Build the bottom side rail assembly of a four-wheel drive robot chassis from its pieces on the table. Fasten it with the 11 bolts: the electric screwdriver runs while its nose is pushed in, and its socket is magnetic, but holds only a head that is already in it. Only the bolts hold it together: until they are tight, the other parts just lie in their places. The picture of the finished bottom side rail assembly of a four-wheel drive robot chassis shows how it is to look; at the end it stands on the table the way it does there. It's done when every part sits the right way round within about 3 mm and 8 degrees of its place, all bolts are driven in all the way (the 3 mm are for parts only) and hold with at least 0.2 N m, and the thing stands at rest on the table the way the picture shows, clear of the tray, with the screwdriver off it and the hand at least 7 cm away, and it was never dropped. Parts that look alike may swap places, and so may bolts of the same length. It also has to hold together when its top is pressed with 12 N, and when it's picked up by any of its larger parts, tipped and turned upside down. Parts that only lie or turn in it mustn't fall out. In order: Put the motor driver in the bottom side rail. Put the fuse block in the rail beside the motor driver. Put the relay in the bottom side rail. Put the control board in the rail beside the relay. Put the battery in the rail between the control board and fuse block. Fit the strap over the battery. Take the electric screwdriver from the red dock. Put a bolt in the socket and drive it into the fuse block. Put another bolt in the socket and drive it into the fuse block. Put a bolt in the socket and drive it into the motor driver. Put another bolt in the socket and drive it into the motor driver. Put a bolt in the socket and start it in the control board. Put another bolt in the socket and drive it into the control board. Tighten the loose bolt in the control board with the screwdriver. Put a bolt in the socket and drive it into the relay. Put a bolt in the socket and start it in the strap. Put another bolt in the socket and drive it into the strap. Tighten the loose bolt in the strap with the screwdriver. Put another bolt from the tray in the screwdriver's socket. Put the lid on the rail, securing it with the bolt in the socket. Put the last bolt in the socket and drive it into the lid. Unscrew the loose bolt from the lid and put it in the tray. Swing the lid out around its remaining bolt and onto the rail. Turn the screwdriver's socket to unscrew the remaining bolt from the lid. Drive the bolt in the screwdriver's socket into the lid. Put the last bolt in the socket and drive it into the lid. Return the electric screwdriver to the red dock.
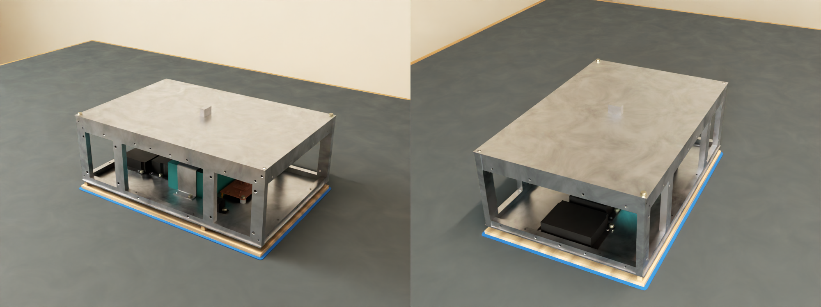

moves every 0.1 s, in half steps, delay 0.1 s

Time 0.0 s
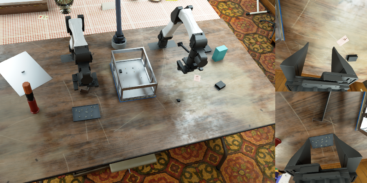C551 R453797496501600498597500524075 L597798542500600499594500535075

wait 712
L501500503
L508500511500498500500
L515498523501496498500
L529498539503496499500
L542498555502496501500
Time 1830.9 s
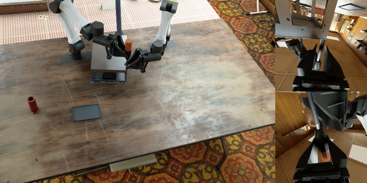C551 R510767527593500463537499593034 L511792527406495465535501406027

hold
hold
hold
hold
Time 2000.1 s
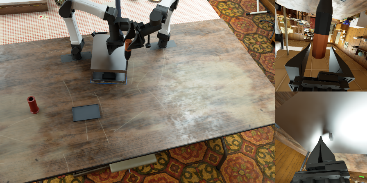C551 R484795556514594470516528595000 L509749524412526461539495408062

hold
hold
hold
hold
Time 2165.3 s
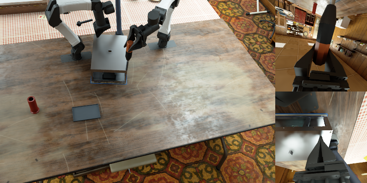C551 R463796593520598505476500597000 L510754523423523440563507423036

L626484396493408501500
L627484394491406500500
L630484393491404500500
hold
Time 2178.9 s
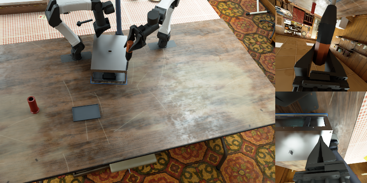C551 R463796593520598505476500597000 L510754523425524438565508424036

hold
hold
hold
hold
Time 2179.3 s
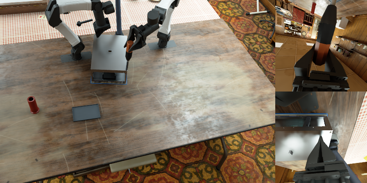C551 R463796593520598505476500597000 L510754523425524438565508425036

hold
hold
hold
hold
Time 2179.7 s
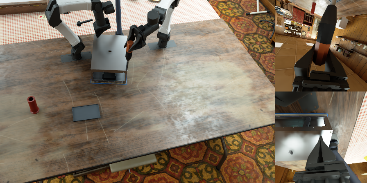C551 R463796593520598505476500597000 L510754523425524438565508425036

hold
hold
hold
hold
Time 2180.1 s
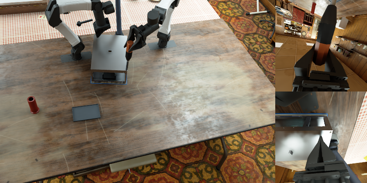C551 R463796593520598505476500597000 L510754523425524438565508425036

hold
hold
hold
hold
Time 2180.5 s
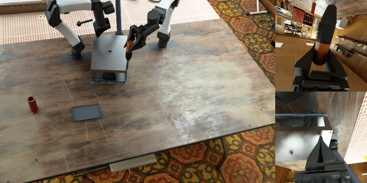C551 R463796593520598505476500597000 L510754523425524438565508425036

hold
hold
hold
hold
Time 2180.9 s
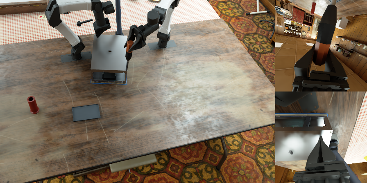C551 R463796593520598505476500597000 L510754523425524438565508425036

hold
hold
hold
hold
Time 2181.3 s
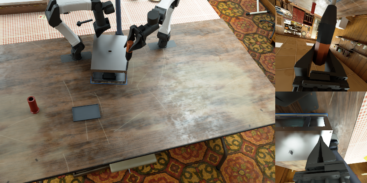C551 R463796593520598505476500597000 L510754523425524438565508425036

hold
hold
hold
hold
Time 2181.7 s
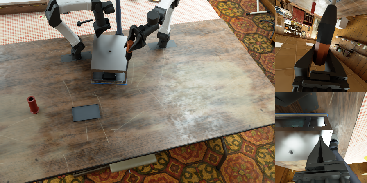C551 R463796593520598505476500597000 L510754523425524438565508425036

hold
hold
hold
hold
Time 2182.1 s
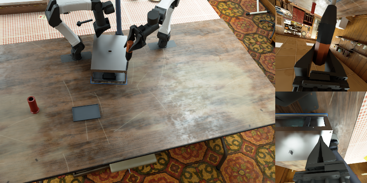C551 R463796593520598505476500597000 L510754523425524438565508425036

hold
hold
hold
hold
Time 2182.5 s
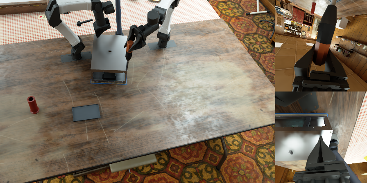C551 R463796593520598505476500597000 L510754523425524438565509425036

hold
hold
hold
hold
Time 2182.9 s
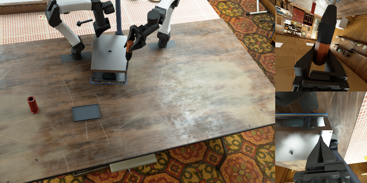C551 R463796593520598505476500597000 L510754523425524438565509425036

hold
hold
hold
hold
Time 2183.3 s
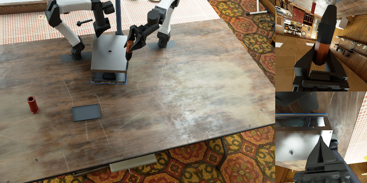C551 R463796593520598505476500597000 L510754523425524438565509425036

hold
hold
hold
hold
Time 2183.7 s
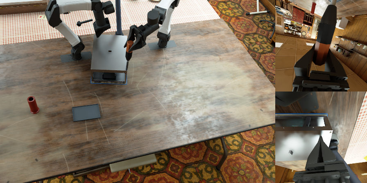C551 R463796593520598505476500597000 L510754523425524438565509425036

hold
hold
hold
hold
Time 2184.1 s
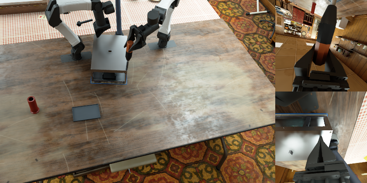C551 R463796593520598505476500597000 L510754523425524438565509425036

hold
hold
hold
hold
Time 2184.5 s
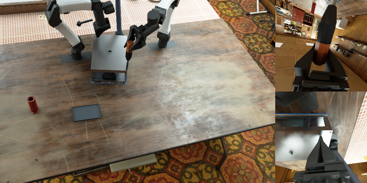C551 R463796593520598504476500597000 L510754523425524438565509425036

hold
hold
hold
hold
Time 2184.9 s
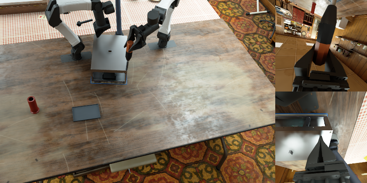C551 R463796593520598504476500597000 L510754523425524438565509425036

hold
hold
hold
hold
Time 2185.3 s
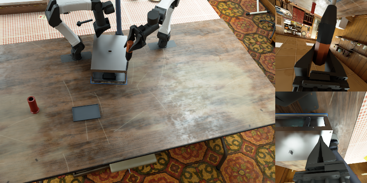C551 R463796593520598504476500597000 L510754523425524438565509425036

hold
hold
hold
hold
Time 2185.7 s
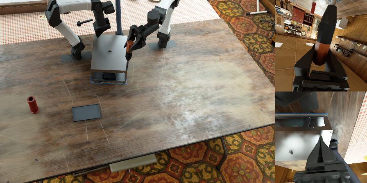C551 R463796593520598504476500597000 L510754523425524438565509425036

hold
hold
hold
hold
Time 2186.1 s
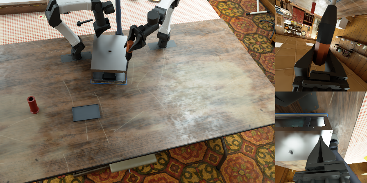C551 R463796593520598504476500597000 L510754523425524438565509425036

hold
hold
hold
hold
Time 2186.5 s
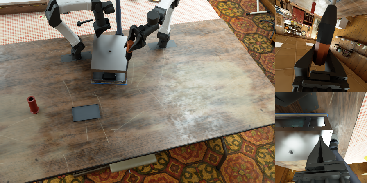C551 R463796593520598504476500597000 L510754523425524438565509425036

hold
hold
hold
hold
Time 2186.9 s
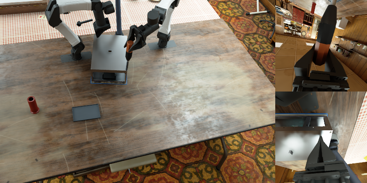C551 R463796593520598504476500597000 L510754523425524438565509425036

hold
hold
hold
hold
